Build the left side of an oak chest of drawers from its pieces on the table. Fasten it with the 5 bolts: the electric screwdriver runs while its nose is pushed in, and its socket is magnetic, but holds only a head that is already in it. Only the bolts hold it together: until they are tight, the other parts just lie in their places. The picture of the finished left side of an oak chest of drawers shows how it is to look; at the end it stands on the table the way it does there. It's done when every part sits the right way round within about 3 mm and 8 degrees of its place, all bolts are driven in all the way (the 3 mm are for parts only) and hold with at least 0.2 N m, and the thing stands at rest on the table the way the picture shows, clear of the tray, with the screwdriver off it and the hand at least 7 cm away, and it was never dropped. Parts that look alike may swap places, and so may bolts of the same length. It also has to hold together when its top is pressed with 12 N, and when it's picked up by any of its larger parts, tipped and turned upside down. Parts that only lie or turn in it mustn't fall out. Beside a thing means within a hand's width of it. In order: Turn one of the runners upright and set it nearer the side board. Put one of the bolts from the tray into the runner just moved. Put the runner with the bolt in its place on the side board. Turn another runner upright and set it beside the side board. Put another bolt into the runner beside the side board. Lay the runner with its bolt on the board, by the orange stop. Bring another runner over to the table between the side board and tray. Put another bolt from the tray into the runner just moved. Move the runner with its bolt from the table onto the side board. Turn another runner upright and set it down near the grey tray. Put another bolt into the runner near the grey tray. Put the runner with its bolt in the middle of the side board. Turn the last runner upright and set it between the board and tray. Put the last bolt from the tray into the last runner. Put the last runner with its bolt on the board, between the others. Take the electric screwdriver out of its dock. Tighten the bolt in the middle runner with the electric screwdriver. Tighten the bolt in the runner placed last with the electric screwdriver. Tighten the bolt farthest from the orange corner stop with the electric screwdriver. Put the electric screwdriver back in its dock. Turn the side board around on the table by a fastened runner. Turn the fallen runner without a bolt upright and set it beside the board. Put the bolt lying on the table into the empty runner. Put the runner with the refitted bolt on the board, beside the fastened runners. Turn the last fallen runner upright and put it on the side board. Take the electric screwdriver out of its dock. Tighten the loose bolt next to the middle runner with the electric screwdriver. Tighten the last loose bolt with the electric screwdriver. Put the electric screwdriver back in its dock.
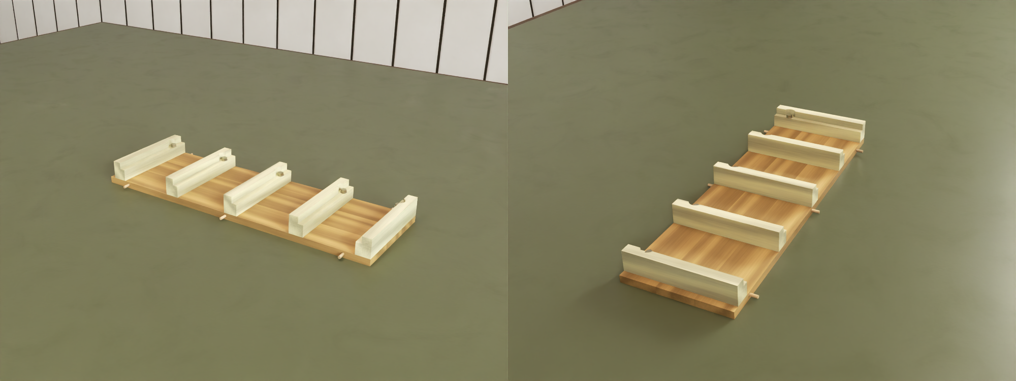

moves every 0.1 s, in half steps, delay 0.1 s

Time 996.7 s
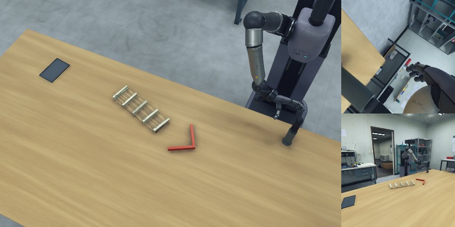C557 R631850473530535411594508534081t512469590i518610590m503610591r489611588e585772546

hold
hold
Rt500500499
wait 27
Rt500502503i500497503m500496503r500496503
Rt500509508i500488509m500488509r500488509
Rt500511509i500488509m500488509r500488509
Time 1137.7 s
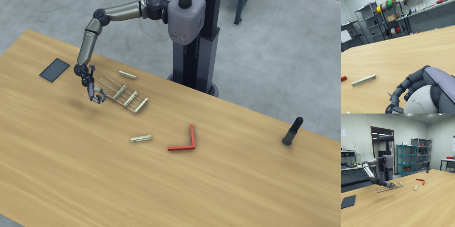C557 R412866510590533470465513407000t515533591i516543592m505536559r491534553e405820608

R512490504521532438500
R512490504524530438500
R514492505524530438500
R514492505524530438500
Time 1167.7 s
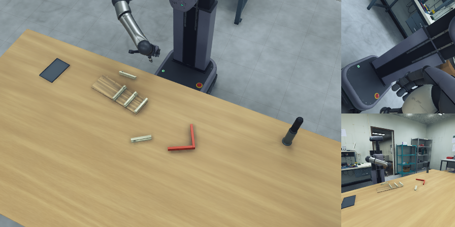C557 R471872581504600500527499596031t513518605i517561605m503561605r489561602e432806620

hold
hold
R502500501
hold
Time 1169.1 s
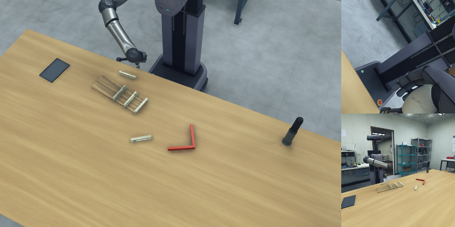C557 R446873569501600501523499597031t513518605i517561605m503561605r489561602e406806606

B530478500
B519487499
hold
hold
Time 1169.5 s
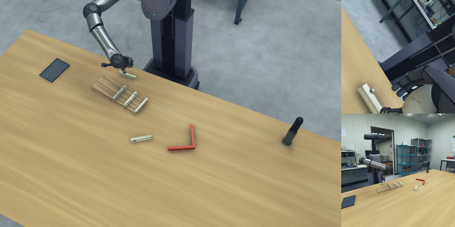C557 R433873563501600501523498597031t513518605i517561605m503561605r489561602e396806601

hold
hold
hold
hold
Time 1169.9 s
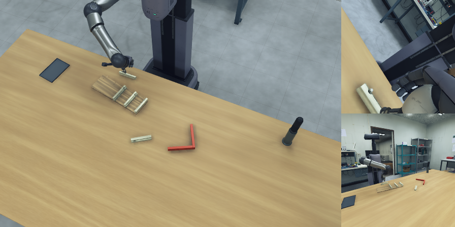C557 R434873564501600501523499597031t513518605i517561605m503561605r489561602e396806601

hold
hold
hold
hold
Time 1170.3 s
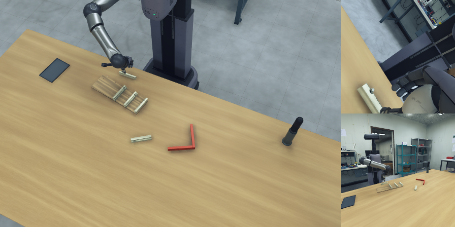C557 R434873563501600501523499597031t513518605i517561605m503561605r489561602e396806601

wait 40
R502500501
R503512500
R504528498
R505542496
R505548496
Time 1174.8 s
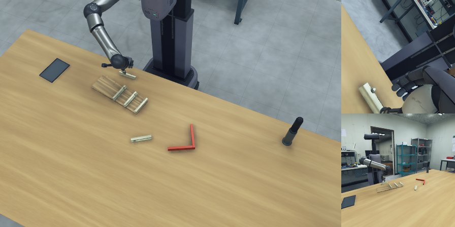C557 R434876563501600501523498597031t513518605i517561605m503561605r489561602e397808600

R504544498
R503534500
R502522501
hold
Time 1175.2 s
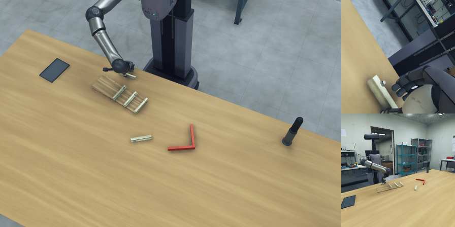C557 R435883563501600501523498597031t513518605i517561605m503561605r489561602e398811599

hold
Rt500504500i500496500m500497500r500497500
Rt500506500i500494500m500495500r500495500
Rm500495500
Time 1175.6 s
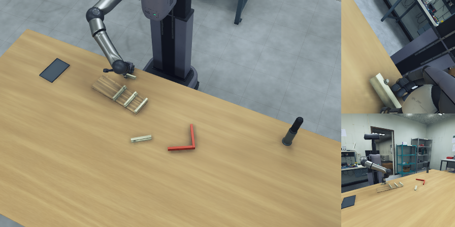C557 R435883563501600501523498597026t513521605i517559606m503559605r489559602e398812599

Rt500505500i500494500m500495500r500495500
Rt500504500i500494500m500495500r500495500
Rt500504500i500494500m500495500r500495500
Rt500505500i500493500m500495500r500495500
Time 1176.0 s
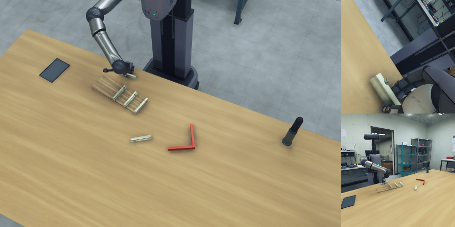C557 R435883563501600501523498597015t513525605i517553606m503553605r489553602e398811599

Rt499500500i500496500m500495500r500495500
Ri500498499m500495500r500495500
Rt500503499i500495498m500499499r500494500
Rt501509498i500493498r500494500
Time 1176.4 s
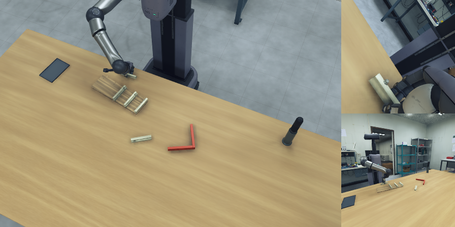C557 R435883563501600501523499597012t512525605i517550606m503549606r489547602e398811599

Rt501514496i500492498m500499499r500497499
Rt502516495i500492498m500497499
Rr501497499
Rt501514496r501498499
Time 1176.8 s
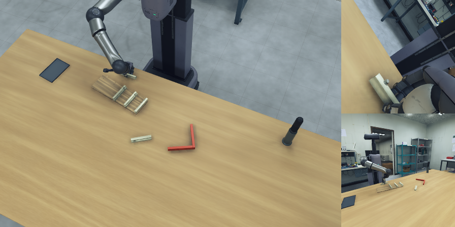C557 R435883563501600501523499597010t513526605i518550606m503548605r489546602e398811599

Ri499491497
Rr500497499
Rr500498499
hold
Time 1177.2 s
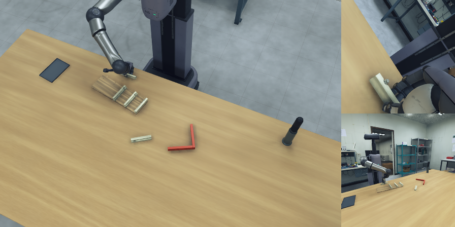C557 R434883563501600501523499597010t513526605i517549606m503548605r489546603e398811599

Rr500498499
Rt500514496
Rm501498499
hold
Ri500492497
R502496501
R502488501
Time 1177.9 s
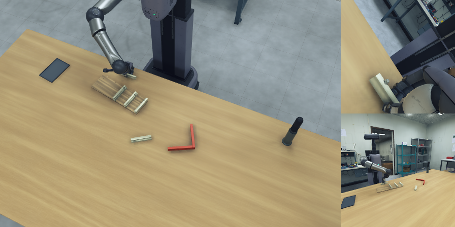C557 R434883563501600501523499597010t513526605i518549606m504548605r489546602e398811599

R500478500r501497499
R500464500500502500500
R500456497500510500500
R496450492500524500500
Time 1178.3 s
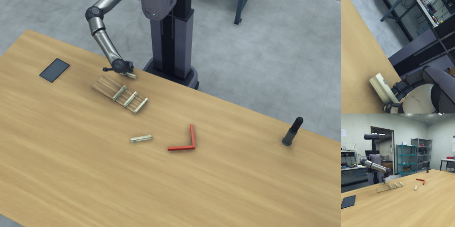C557 R434880563501600501524499597010t513526605i518550606m504548605r489546602e397809600

R491454488500536500500
R485460484500546500500
R482470481500550500500
R480476480500550500500
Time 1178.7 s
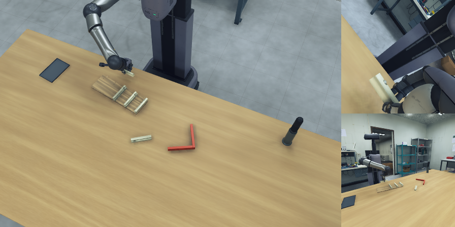C557 R432873560501600501543499590010t513526605i518550606m504548605r490546602e394806603

R478480479500550500500
R478482476500552500500
R478484476500552500500
R479488474500552500500
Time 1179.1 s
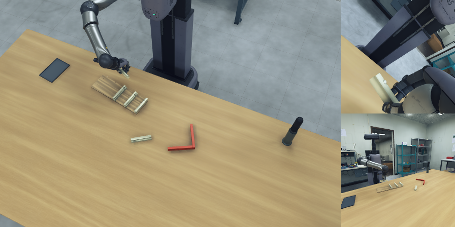C557 R428870556502600501567498574010t513526605i518550606m504548605r490546602e391806605

R480492477499552502500
R480494477499552502500
R480496477499550502500
R478496476500550500500
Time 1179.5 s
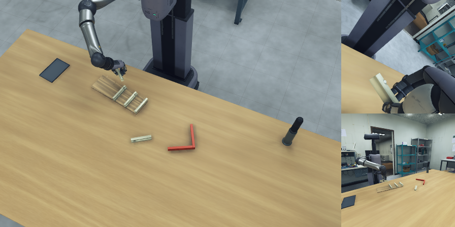C557 R423868552501600500587499549010t513526605i518550606m504548605r490546602e388805608

R476498475500552500500
R475502476500552500500
R475504476500552500500
R478506476500552500500
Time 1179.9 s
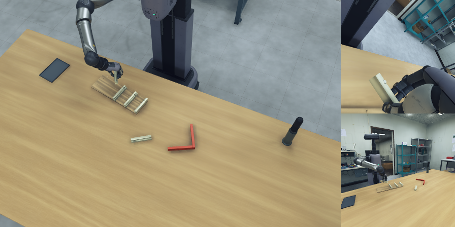C557 R419869548501600500597499525010t513526605i518550606m504548605r490546602e385805611

R478508476500552500500i499492498
R478512479499550502500
R478516479499550502500
R480520480499548502500
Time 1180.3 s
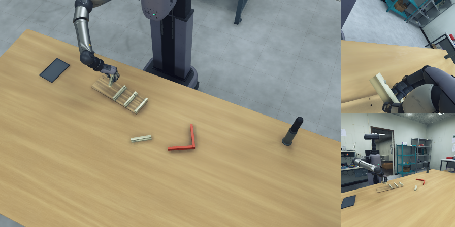C557 R414871544501600500600499493010t513526605i517550606m504548605r490545602e383806614

R482522481500546500500r500497498
R486526485500540500500
R491528488500536500500
R493530492500530500500
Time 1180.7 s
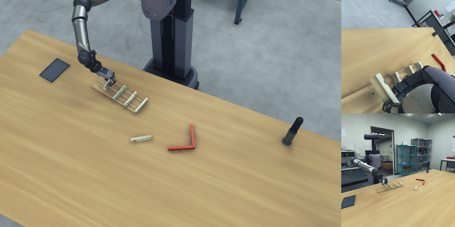C557 R411875541501600500595499469010t513526605i517550607m504548605r489545602e381807616

R496526495500522500500m500497499r501498499
R498518499
R500508500499506502500
R502502501
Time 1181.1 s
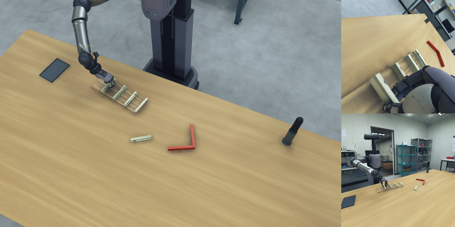C557 R410878540501600500592499460010t513526605i517550607m504548605r490545602e381808617

Rr500498499
hold
hold
hold
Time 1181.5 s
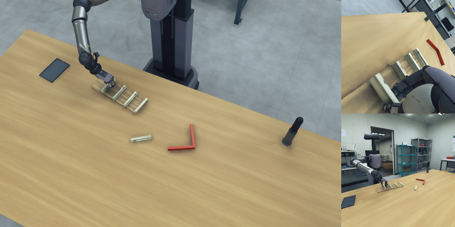C557 R410879540501600499592499460010t513526605i517550607m504548605r490545602e380808617

hold
hold
hold
hold
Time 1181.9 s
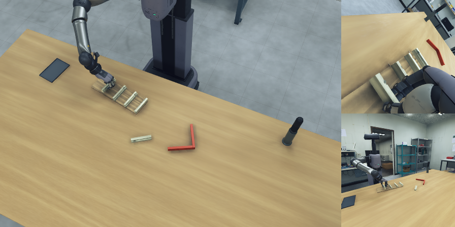C557 R410879540501600499592499460010t513526605i517550607m504548605r489545602e380808617

hold
hold
Rm500497498
Rt499513496
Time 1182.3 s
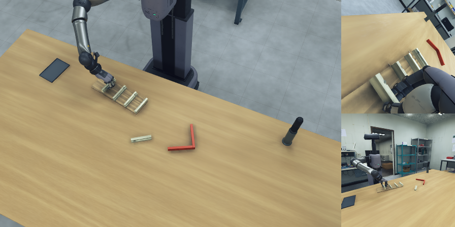C557 R410879540501600499592499460010t513526605i517550607m504548605r490545602e380808617

hold
Rr500499499
Ri500492497
hold
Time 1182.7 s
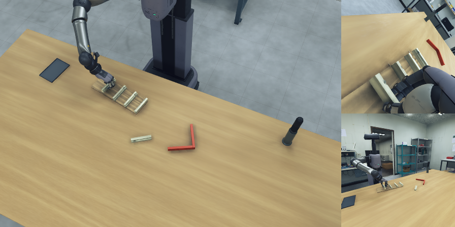C557 R410879540501600499592499460010t513526605i517550606m503548604r489546601e380808617

hold
R503500500501500498500m500497499
R501502498505498494500
R501506496506498489500
